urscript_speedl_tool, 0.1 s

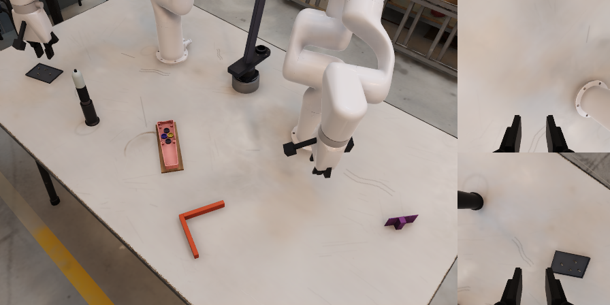R -593 809 1134, 0 100 0, -98 0 21, 29. L 242 847 700, -4 97 23, -8 -23 97, 30. Camera 1001, 1 76 65, 100 -1 0

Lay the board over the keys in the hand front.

speedl(in_tool([0.000, 0.000, 0.000, 0.00, 0.00, 0.00]), a=5) # right
rq_move(173) # right
speedl(in_tool([-0.166, -0.151, -0.019, -0.11, -0.03, -1.36]), a=5) # left
rq_move(168) # left
